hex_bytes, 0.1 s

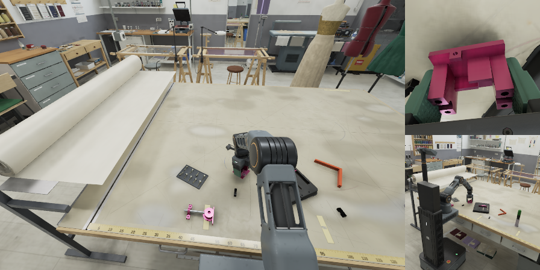R 211 695 540, 14 98 -14, 71 0 70, 70. Base. Camera 1502, 0 64 77, 100 0 0

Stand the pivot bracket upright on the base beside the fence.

7A190E7DB82B8028B959E800800800
